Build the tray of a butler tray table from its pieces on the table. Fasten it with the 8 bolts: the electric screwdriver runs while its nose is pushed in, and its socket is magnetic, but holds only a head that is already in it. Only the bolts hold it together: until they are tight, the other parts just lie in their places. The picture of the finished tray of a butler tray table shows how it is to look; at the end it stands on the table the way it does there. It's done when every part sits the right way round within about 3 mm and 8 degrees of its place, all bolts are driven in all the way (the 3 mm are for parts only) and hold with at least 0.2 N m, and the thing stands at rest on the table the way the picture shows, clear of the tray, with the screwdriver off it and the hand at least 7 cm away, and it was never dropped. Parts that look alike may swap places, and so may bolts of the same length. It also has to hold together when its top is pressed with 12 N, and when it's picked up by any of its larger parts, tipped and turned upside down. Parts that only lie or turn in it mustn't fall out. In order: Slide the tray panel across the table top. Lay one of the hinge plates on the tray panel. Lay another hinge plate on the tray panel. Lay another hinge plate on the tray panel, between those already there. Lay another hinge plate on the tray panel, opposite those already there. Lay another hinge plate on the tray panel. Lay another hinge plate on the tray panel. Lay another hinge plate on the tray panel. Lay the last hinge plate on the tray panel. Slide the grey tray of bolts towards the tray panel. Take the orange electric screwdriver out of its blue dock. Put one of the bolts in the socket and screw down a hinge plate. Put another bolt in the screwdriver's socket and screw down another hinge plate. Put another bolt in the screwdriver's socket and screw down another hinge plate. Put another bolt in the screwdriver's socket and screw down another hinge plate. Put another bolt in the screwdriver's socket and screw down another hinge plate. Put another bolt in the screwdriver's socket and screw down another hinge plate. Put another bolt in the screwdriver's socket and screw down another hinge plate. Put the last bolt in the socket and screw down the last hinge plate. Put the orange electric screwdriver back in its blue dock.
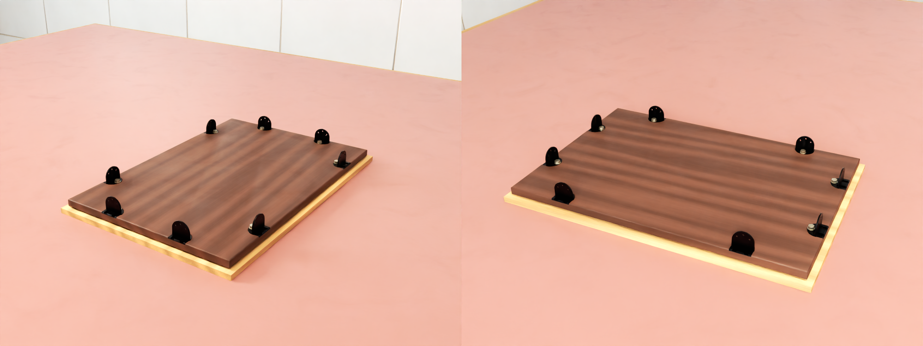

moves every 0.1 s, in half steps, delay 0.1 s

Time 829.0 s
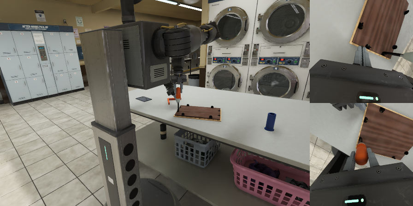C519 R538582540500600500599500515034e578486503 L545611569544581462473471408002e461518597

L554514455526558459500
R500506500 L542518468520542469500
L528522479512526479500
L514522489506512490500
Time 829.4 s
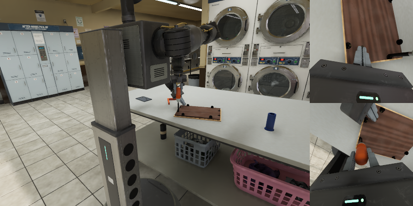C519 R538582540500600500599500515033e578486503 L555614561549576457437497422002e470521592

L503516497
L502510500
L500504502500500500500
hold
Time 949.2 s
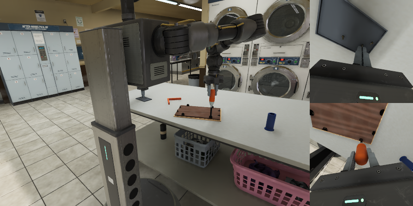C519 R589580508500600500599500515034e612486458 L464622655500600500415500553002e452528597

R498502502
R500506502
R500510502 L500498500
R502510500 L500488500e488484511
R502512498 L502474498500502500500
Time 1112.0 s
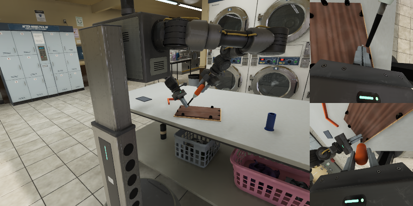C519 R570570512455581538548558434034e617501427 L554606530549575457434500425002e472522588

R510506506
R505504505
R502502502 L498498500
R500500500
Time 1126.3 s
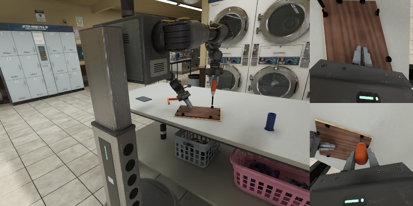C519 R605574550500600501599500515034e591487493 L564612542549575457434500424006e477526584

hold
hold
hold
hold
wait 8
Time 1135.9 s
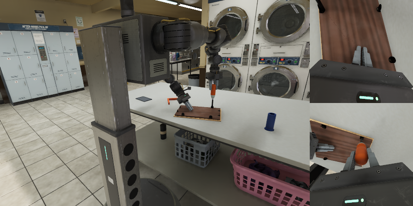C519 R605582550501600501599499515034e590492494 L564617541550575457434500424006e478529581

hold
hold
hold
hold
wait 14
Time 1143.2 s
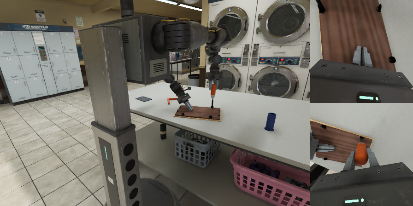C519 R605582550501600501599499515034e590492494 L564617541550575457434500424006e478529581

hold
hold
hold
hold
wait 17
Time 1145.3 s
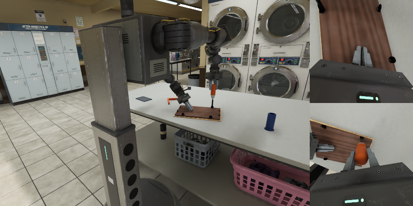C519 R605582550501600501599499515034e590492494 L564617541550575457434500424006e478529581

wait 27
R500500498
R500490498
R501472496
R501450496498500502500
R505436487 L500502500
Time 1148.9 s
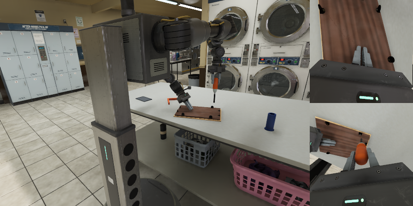C519 R608568546500600501599500515034e595481488 L564615541550575457434500425006e477527582

R553480415500504500500 L465452520504498507500
R558484409500504500500e550480411 L442466533505496513500
R561484407500506500500 L421476542508494517500
R561482407 L409486551508494519500
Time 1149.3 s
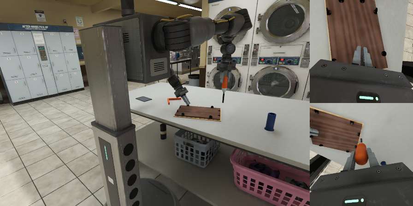C519 R619564529500600500599500512034e605477472 L557606546546579460436499423006e473519589

R558482411500504500500 L404488556510494518500
R556482410498504500500 L402490558511492520500
R556484412498504500500 L403488554511492520500
R556482412500504500500 L405486552511492520500
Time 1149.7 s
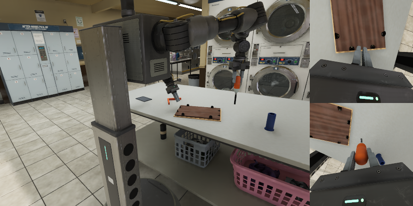C519 R631561510500600500600500509034e612474455 L539603556538587468440496420006e461511597

R558482411500504500500 L405484550511492520500
R559480407500506500500 L401484553511492520500e451454521
R557482407 L401484553511492520500
R557482407500504500500 L400486555513492520500
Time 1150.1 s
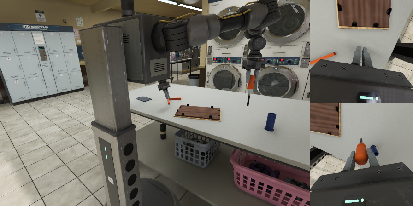C519 R643558492499600500600501506034e615472441 L519600567527593477446495416006e451503603

R556488410 L400486555513492520500
R554494418 L404486556512492518500
R548502428 L407490553512490518500
R537506445 L405490554512490518500
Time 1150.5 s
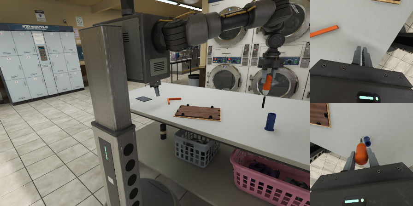C519 R655555474499600500600501504034e616472430 L500596578516598486452496413006e439495606

R523506464 L405486554514490517500e452468505
R511502483 L411486550512492516500
L424488544511494514500
L441494531508494510500e465502500
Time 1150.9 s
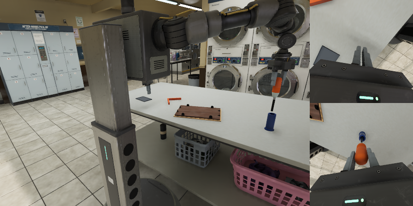C519 R660556466499600500600501504034e617472426 L481594589506600495458498409006e429490607

L464492520506496509500
R500498500500502500500 L482496510e485508499
Re494506501 L493498506
Le498502500
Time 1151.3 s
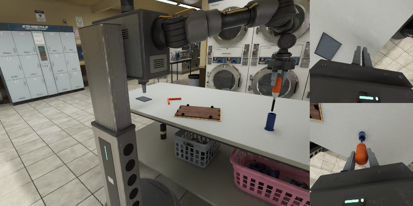C519 R660557466499600500600501504034e617471426 L473592593500600500461500408006e423490607

hold
hold
hold
hold
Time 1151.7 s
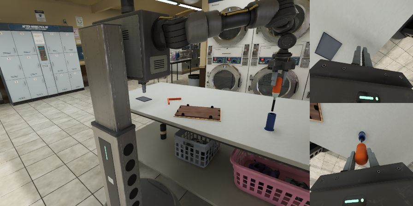C519 R660557466499600500600501503034e617473426 L472592594500600500461500408006e423490607

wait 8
R500498500
R500502500
R500506502
R500510502
R500514500
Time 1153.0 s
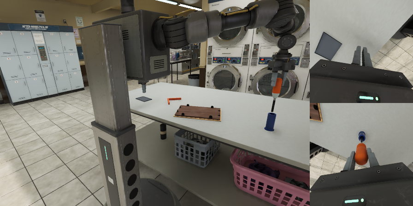C519 R660558466499600500600501503034e617473427 L472592594500600500461500408006e423490607

R500520500
R500526500
R500530500
R500536500
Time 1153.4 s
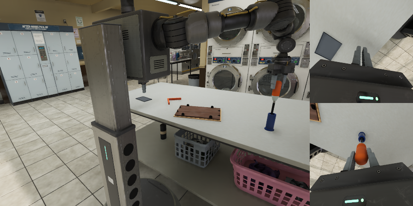C519 R661562466499600500600501503034e617476427 L472592594500600500461500408006e423490607

R500544498
R502550498
R502554500
R502550500
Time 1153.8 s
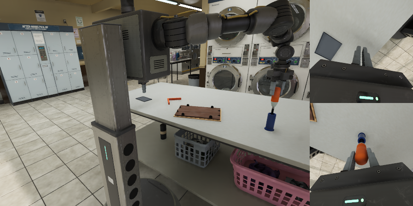C519 R661571466499600500600501503034e618481428 L472592594500600500461500408006e423490607

R500540500
R498526498
R496516501
R496508499
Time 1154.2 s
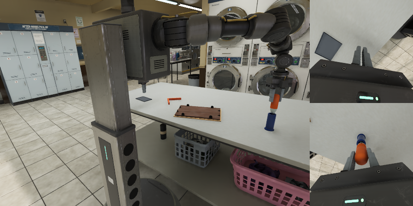C519 R661580466499600500600501503034e618486430 L473592594500600500461500408006e423490607

hold
hold
hold
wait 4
R498500500
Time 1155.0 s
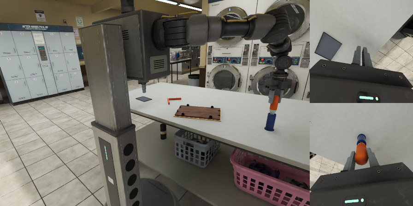C519 R661581466499600500600501503034e618487430 L472592594500600500461500408006e423490607

R498504500
R498506500
R500506500
R500506500
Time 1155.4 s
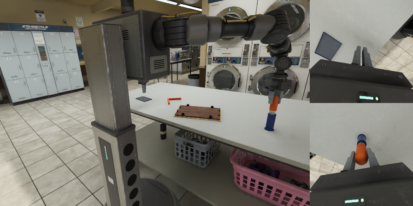C519 R661583466499600500600501503034e618487430 L472592594500600500461500408006e423490607

R500506498
R500506498
R500506498
R500496498
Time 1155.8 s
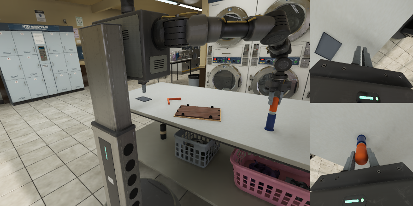C519 R661584466500600500600500503034e618488430 L472592594500600500461500408006e423490607

hold
hold
hold
hold
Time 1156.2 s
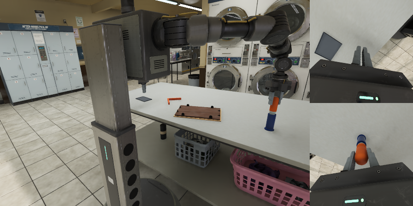C519 R661584466499600500600501503034e618488430 L472593594500600500461500408006e423490607

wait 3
R500498498500500500526
R500500498
hold
hold
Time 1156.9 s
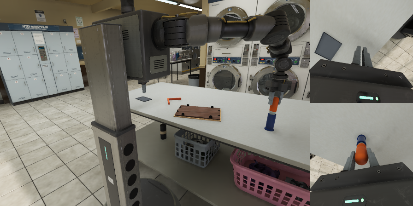C519 R661584466499600501600501503039e618488430 L472592594500600500461500408006e423490607

hold
hold
hold
R498492500
R498480500
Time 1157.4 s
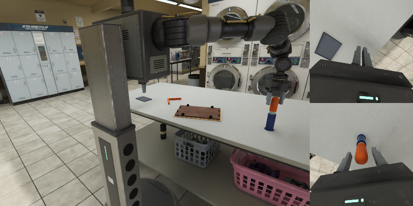C519 R661584466499600500600501503060e618488430 L472593594500600500461500408006e423490607

R498460502
R498438502
R498420500
R500416498
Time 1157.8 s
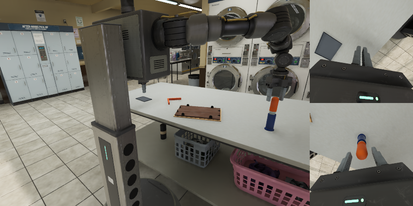C519 R661576466500600500600500503060e618484428 L472592594500600500461500408006e423490607

R500428498
R500450498
R500472498
hold
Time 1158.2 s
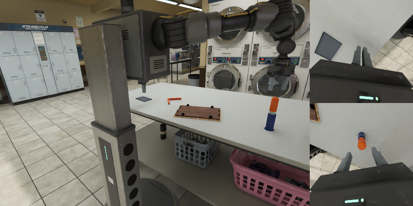C519 R661562466500600501600500503060e617476426 L472592594500600500461500408006e423490607

hold
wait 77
L500500500500500500540
L500500500500500500540
L500500500500500500540
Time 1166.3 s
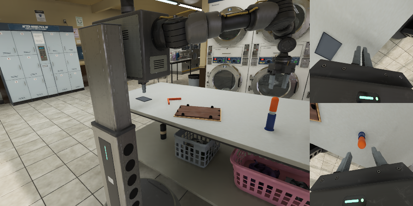C519 R661561466499600500600501503060e617475426 L472592594500600500461500408006e423490607

L500500500500500500540
L500500500500500500535
hold
hold
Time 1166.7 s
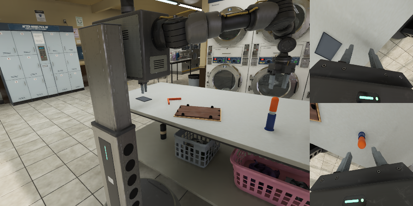C519 R661561466499600500600501503060e617475426 L472593594500600500461500408053e423490607

hold
hold
hold
hold
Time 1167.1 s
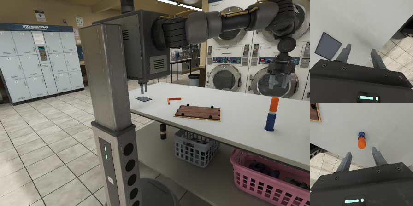C519 R661561466499600500600501503060e617475426 L472593594500600500461500408060e423490607

hold
hold
hold
hold
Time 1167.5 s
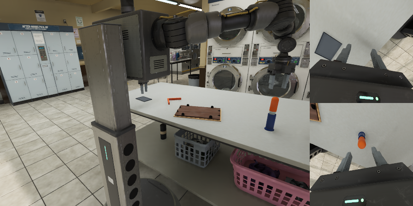C519 R661561466499600500600501503060e617475426 L472593594500600500461500408060e423490607

done
